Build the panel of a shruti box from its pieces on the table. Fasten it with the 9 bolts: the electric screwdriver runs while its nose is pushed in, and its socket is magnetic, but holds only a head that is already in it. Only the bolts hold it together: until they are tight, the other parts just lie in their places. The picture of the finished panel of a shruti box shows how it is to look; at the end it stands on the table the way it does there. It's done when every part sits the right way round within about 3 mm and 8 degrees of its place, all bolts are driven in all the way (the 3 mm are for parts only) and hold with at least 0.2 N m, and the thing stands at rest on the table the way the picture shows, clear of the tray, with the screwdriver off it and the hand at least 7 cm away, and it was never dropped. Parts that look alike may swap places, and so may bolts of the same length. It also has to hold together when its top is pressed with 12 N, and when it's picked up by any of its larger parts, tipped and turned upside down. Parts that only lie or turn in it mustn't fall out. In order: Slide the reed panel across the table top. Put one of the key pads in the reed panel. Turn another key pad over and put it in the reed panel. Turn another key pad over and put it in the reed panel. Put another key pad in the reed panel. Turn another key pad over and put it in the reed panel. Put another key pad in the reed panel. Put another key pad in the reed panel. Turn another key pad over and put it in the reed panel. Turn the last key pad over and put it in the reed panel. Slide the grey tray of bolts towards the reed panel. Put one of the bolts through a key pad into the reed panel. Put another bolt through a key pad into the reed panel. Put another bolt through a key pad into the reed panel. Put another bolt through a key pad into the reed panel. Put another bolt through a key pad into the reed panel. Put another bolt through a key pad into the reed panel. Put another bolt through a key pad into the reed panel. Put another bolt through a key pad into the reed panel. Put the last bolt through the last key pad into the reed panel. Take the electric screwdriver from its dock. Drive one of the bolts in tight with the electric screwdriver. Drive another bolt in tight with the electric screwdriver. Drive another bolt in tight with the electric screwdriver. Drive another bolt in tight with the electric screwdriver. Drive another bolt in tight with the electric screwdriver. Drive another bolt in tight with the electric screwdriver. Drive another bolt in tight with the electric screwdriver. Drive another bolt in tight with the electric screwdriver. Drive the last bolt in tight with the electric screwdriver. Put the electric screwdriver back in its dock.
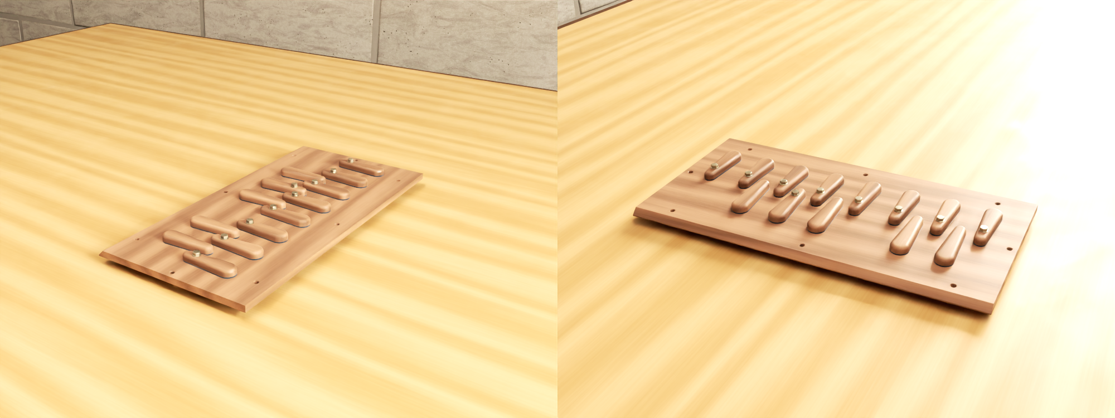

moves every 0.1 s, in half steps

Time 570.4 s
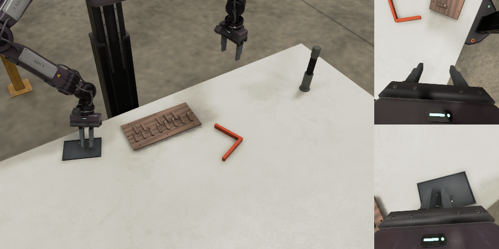C547 R403781480498583445400500504021e352663494 L544725553500600500435500576068e556627620

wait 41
R498500501
R498504501
R499508503498498501500
R499510503
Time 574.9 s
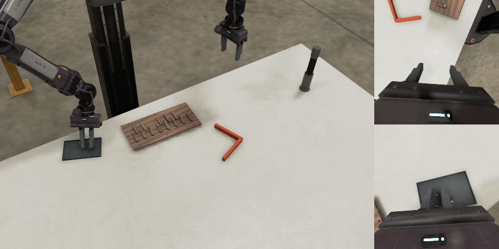C547 R403782480498583444400499503021e353664494 L544725553500600500435500576068e556627620

R500510500
R499510503
R499508503500498500500
hold
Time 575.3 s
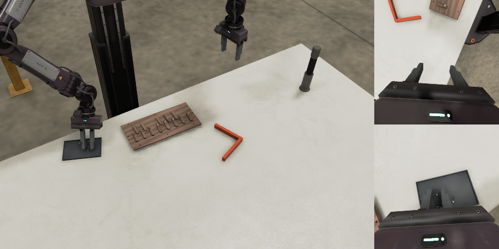C547 R404784480498583444400500502021e354665494 L544725553500600500435500576068e556627620

hold
R496502502500500500479
hold
hold
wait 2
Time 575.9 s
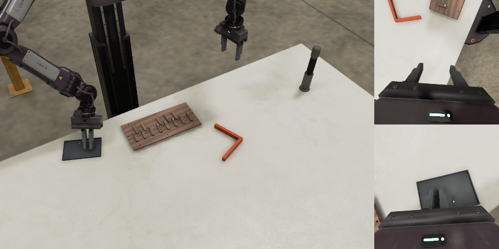C547 R404784480499583444400500502012e354665494 L544726553500600500435500576068e556627620

hold
hold
hold
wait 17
R496494502
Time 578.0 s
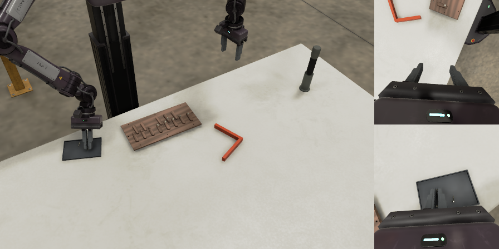C547 R404784480499583444400500502006e354665494 L544726554500600500435500576068e556627620

R496478502
R510458502503502492500
R528442511511508481500
R556450524523518465500
